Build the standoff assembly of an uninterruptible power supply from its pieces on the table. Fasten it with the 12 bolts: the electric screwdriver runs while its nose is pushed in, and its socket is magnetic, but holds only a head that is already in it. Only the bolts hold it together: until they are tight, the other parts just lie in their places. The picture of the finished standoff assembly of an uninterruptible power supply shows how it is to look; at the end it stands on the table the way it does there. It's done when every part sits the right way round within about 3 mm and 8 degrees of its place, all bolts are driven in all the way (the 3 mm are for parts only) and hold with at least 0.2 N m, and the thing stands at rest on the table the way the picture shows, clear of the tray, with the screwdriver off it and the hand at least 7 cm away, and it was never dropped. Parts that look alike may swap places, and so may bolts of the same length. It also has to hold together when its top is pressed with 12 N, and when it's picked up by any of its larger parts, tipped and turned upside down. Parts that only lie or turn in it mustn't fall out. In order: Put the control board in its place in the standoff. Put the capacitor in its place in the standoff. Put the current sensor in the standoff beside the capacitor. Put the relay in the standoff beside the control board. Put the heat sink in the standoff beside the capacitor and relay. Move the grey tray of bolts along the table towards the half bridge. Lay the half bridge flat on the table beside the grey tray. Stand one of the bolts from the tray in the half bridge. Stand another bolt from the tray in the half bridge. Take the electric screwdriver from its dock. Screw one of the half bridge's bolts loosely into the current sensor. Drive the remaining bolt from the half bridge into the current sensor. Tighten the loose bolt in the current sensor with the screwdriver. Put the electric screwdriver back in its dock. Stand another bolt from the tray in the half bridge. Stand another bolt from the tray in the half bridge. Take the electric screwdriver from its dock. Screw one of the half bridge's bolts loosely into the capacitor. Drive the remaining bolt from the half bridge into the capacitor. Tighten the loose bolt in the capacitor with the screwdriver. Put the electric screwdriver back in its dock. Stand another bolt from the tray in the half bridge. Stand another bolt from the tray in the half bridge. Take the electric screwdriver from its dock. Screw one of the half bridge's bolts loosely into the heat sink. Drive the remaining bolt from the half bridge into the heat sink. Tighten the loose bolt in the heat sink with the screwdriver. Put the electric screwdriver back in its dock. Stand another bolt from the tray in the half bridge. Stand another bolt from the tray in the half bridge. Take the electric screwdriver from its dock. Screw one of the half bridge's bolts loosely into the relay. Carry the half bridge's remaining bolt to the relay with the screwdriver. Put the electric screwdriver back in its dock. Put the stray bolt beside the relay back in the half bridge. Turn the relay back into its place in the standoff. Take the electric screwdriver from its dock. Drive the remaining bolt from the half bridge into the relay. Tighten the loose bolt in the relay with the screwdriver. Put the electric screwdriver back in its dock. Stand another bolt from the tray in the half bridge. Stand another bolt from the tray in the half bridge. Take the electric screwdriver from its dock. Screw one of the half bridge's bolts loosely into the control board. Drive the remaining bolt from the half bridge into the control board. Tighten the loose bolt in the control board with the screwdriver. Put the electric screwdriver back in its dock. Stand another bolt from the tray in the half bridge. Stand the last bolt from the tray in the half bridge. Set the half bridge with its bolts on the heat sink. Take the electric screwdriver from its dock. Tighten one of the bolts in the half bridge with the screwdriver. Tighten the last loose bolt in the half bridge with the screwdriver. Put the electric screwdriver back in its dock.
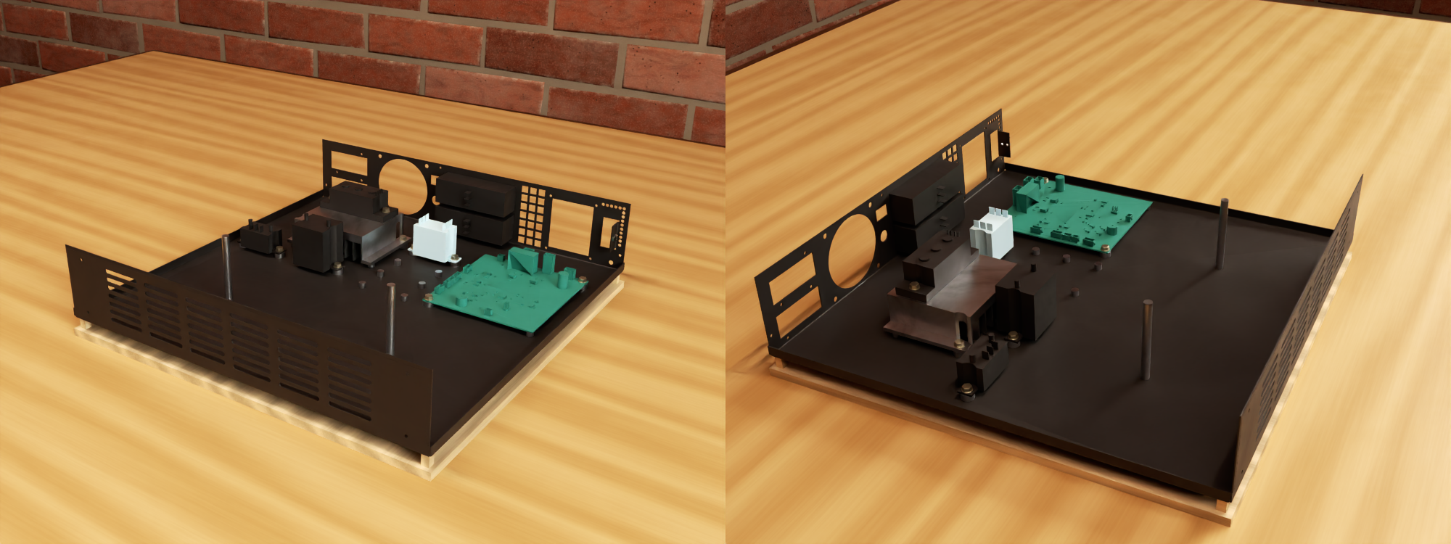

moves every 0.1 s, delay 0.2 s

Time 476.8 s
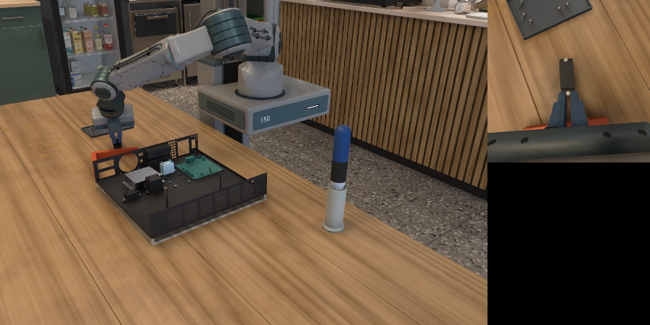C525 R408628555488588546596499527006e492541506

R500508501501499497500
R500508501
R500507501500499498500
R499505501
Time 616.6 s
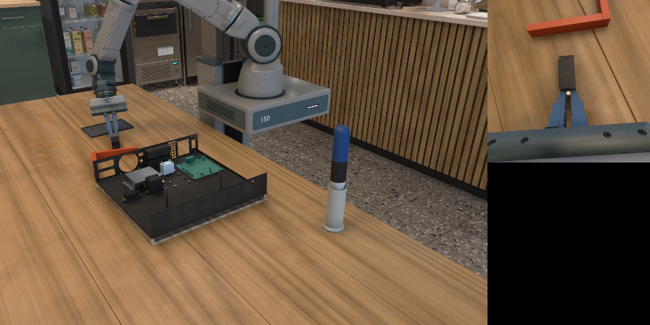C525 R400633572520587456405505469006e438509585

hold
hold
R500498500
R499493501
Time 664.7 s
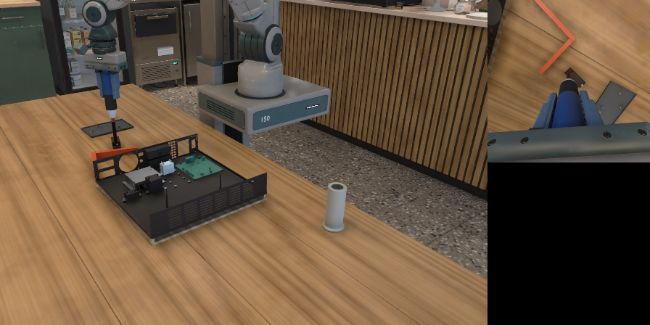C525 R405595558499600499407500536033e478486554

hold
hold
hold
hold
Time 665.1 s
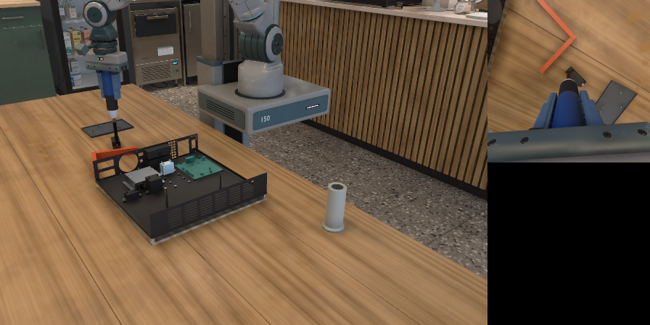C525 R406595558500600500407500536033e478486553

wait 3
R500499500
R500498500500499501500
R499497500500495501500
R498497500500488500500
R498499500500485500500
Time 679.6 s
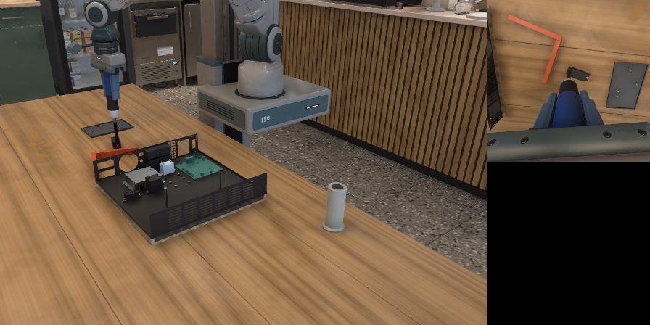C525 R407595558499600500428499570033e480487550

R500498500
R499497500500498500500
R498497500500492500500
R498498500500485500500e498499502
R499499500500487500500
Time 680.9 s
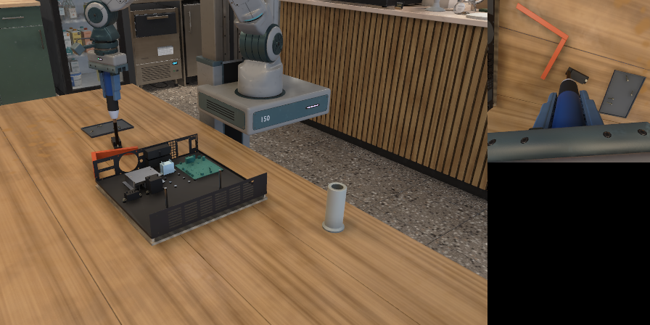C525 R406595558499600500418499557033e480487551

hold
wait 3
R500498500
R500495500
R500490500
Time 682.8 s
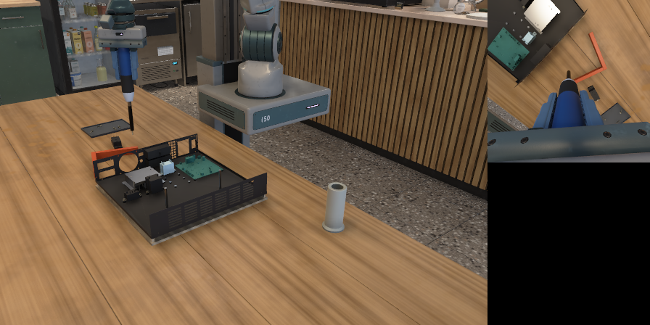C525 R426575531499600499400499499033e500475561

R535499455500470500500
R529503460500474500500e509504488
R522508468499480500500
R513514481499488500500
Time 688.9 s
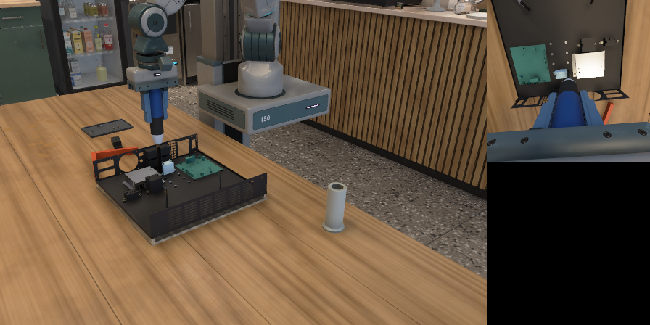C525 R447593504500600499419499441033e503481549

R500501500
R501499500
hold
R500500500
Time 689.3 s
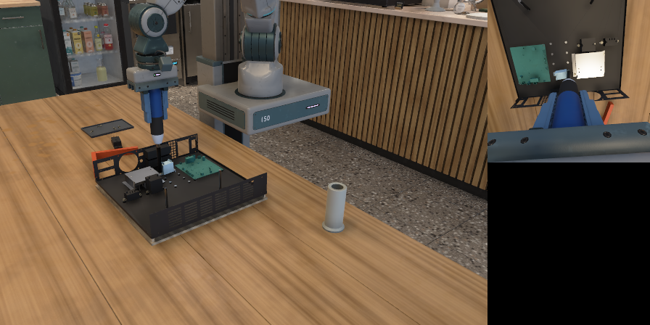C525 R447593504500600499419499441033e503481549

R500500500
hold
hold
hold
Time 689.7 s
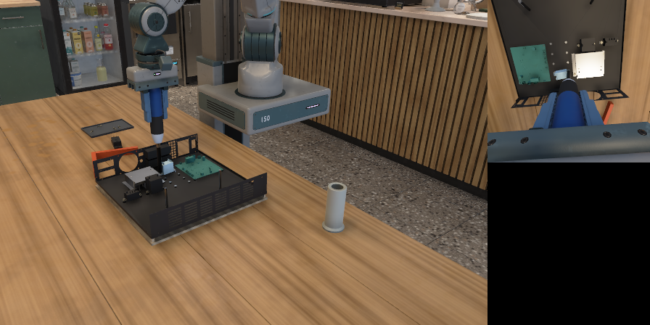C525 R447592504499600499419499441033e503481549

hold
hold
hold
hold
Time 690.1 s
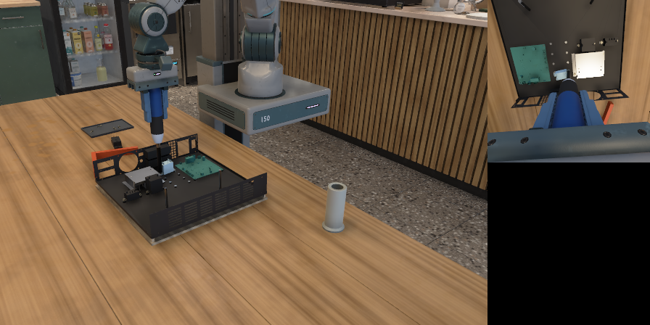C525 R447592504499600499419499441033e503481549

hold
hold
hold
hold
hold
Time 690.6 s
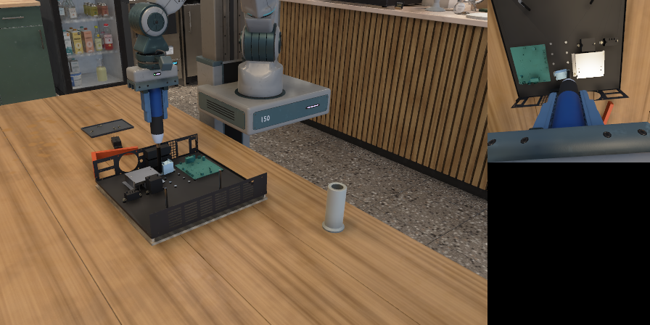C525 R447592504499600499419499441033e503481549

hold
hold
hold
hold
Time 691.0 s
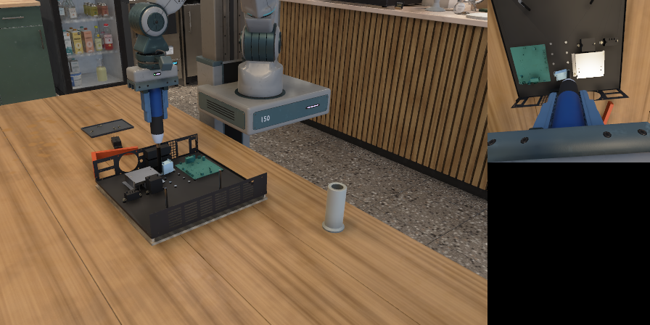C525 R447592504499600499419499441033e503481549

hold
hold
R500499501
R500498501
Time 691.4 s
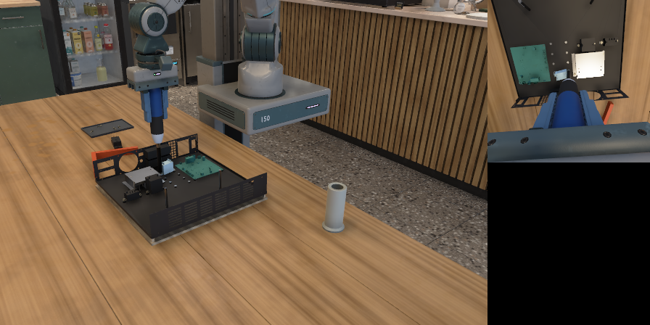C525 R447592504499600499419499441033e503481549

R500496500
R500494499
R499492499
R498491499
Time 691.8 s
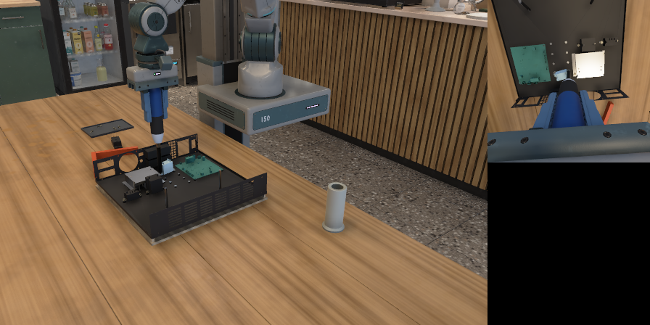C525 R447592504499600499419499441033e503480549

R498491499
R499488499
R500482499
R499475499
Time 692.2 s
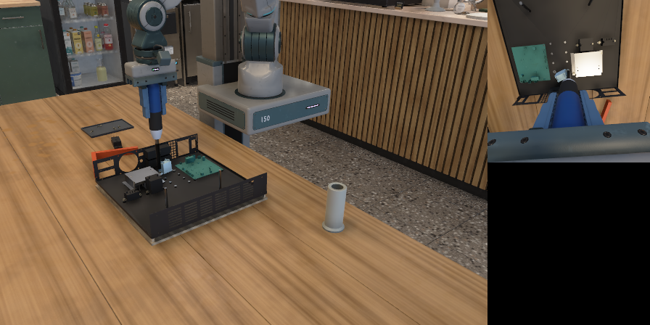C525 R447589504500600499419499441033e503480550

R498472502500502500500
R495472506500506500500
R491475512500512500500
R487479518500517500500
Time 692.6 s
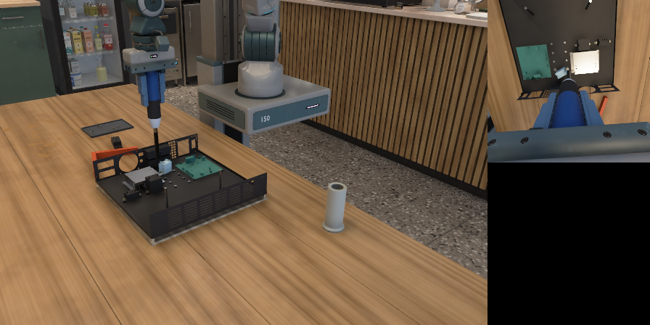C525 R446581504500600499419499442033e504477554

R483483524500523499500
R480486528500528500500
R479489530500530500500
R479492530500530500500e499499503
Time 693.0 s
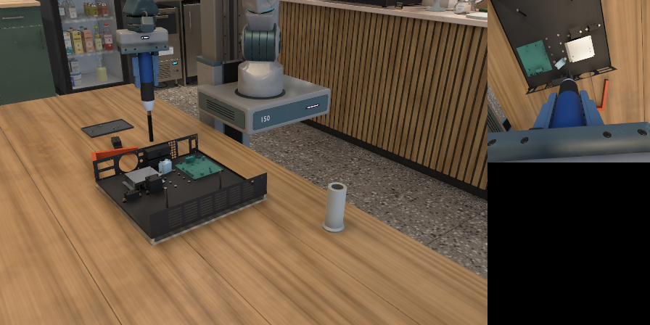C525 R441572511500600499408499462033e505475560

R478495530500530500500
R478498530501530500500
R478499531501530500500
R478498532500530500500
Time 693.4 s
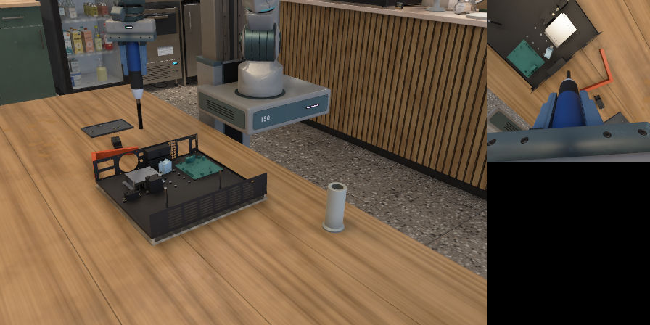C525 R432569523500600499400500503033e504474562

R479499532500530500500
R480499531500530500500
R480500530500530500500
R479501530500530500500
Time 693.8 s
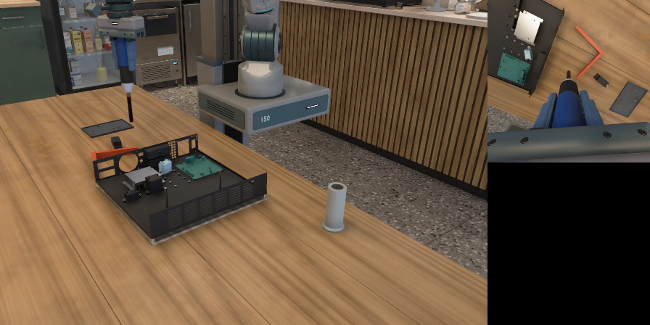C525 R425569535499600499408500540033e501475561

R478507531500530500500
R478514531501530501500
R478524531501530501500
R480530531500529500500
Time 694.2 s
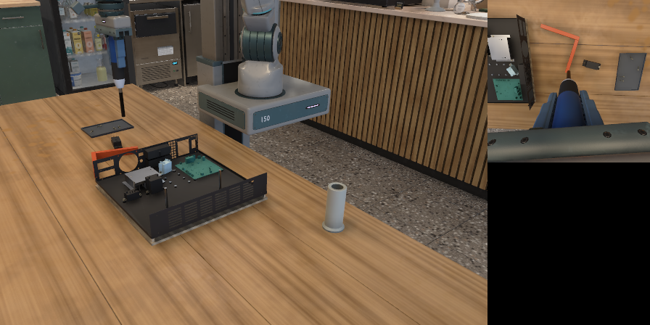C525 R415570549500600499438501578033e496477558

R481533529500527500500e470521481
R484532525500522500500
R490525515500513501500
R496515506500506501500
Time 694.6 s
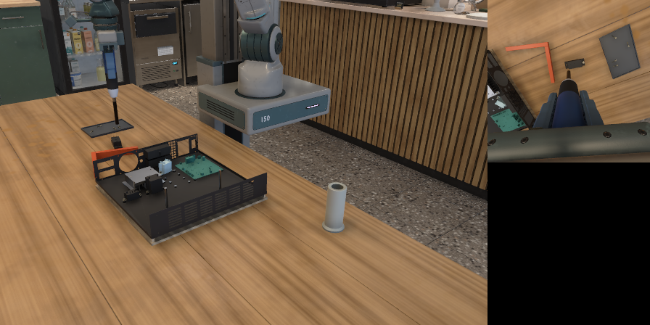C525 R408580560499600500470500595033e486484551

R500506501
hold
hold
hold
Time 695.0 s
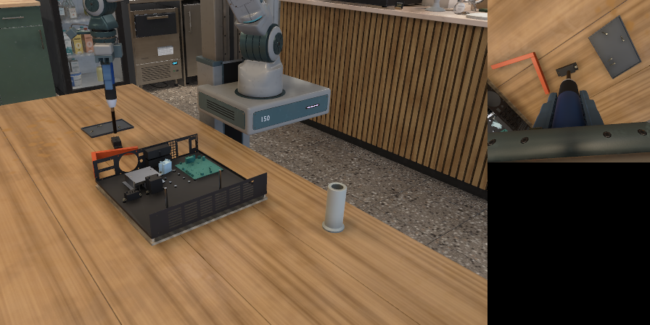C525 R404590566498600500487500599033e480488548

hold
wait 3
R500499502
R500499504
R500501509
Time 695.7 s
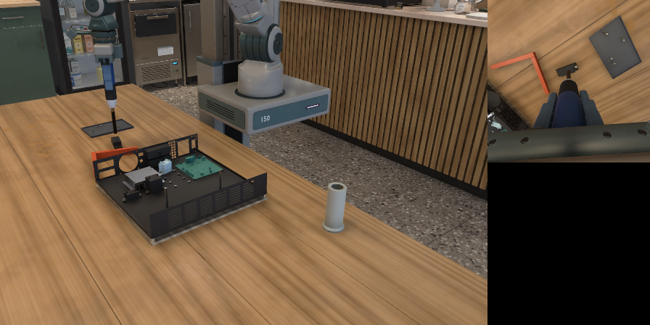C525 R404590566499600500486500599033e480488548

R500503514
R500506515
R500507511
R501507505
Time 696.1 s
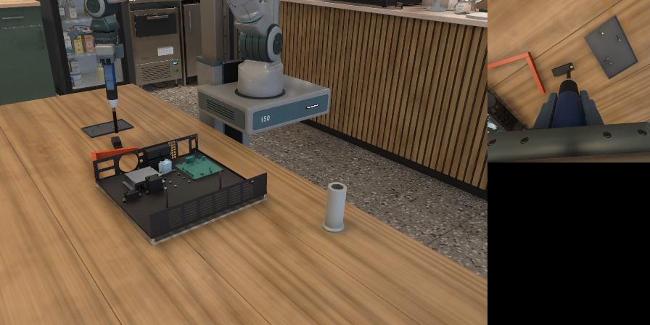C525 R404591570499600500486500599033e479488550

R501506501
R501505500
R500505500
R499504500
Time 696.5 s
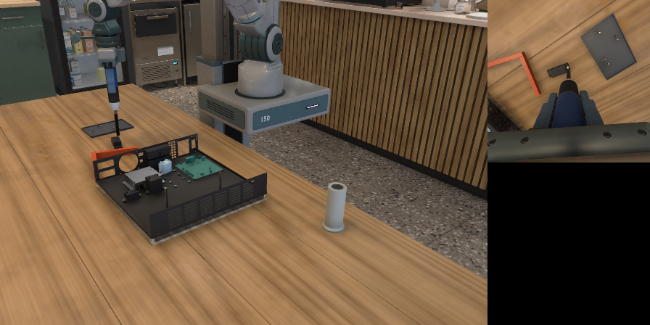C525 R404594572499600500486500599033e477489550

R497504499
R496502499
R496501499500500500500
R497500499
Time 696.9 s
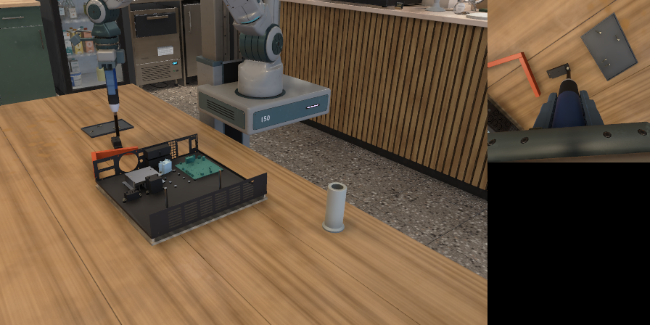C525 R404595571499600500486500599033e476489550

R498498499
R498497498
R497497498
R496499498
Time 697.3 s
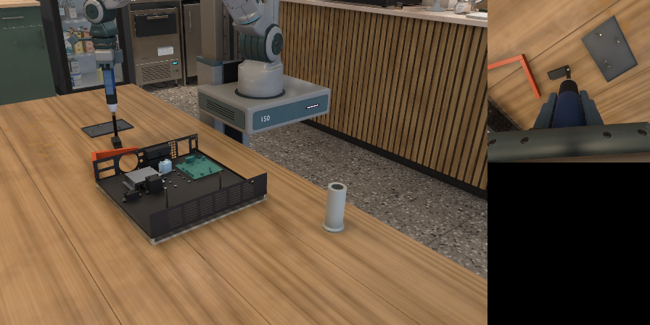C525 R403595571499600500486500599033e475490550

R497502499
R499503500
R499501500
R498501499
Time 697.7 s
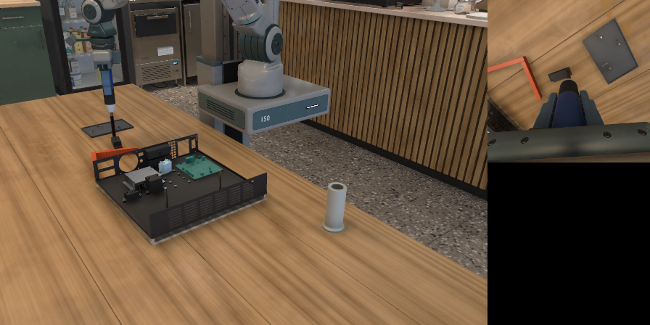C525 R401595571499600500486500599033e474491549

hold
hold
hold
hold
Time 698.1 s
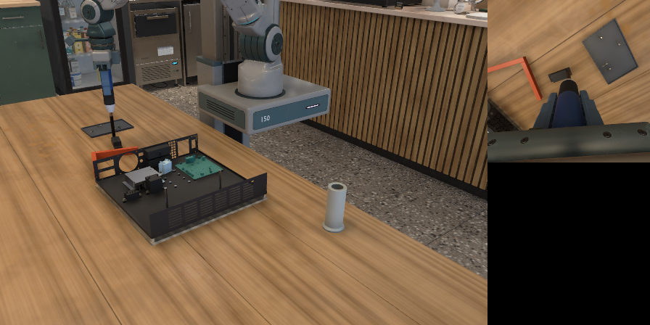C525 R401595570499600500486500599033e474491549

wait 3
R500500500
R500499500500498501500
R501498501500494501500
R502498501500487500500
R502499501500486500500
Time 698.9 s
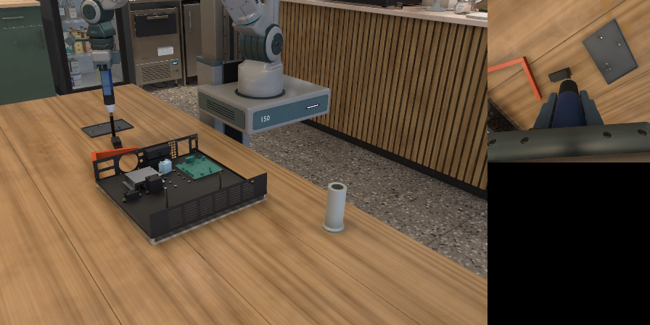C525 R401595570499600500486500599033e474491549

R501500501500491500500
R500501500
R498501500
R498501499
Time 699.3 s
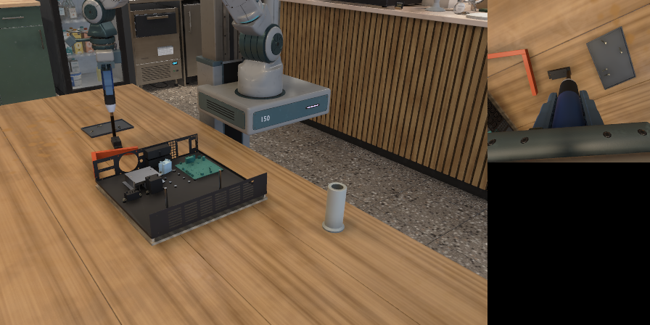C525 R401595571499600500470500595033e474489551

hold
hold
R500500500
hold
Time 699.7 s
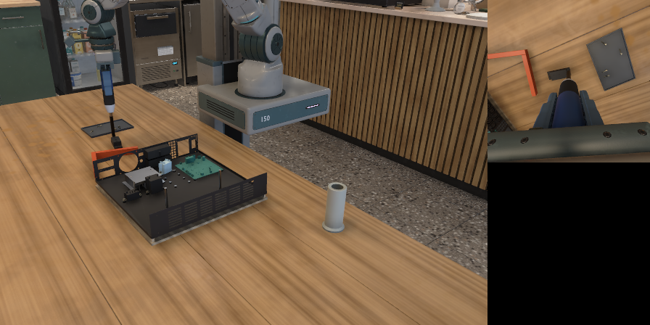C525 R401595571499600500470500595033e474490551

hold
hold
hold
R500499500
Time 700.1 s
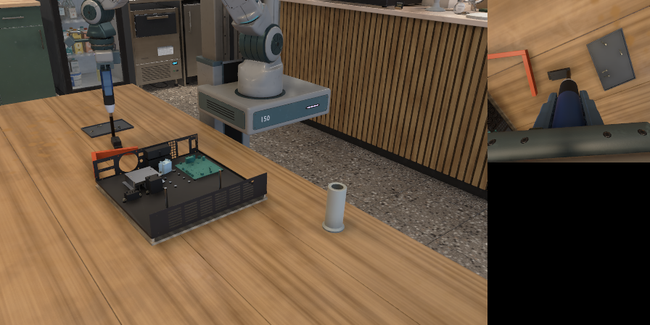C525 R401595571499600500470500595033e474490551

R500498501500499500500
R501497501500497500500
R502497501500493500500
R502498500500491500500
R500500500
R499501500
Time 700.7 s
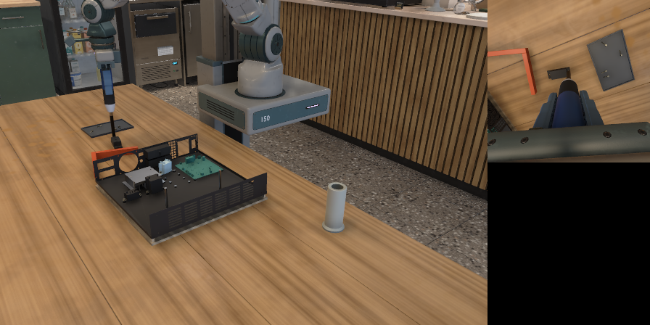C525 R401595571499600500466500594033e474489552

R498501499
hold
hold
R500500500
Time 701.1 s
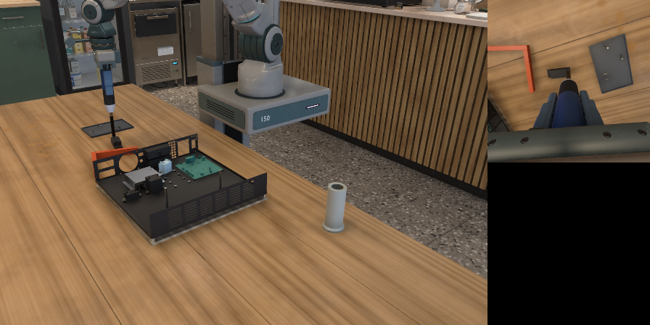C525 R401595571499600500461500592033e474489552

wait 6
R500499500500499500500
R501498500500497500500e502500499
R502498501500494500500
R503498501500492500500
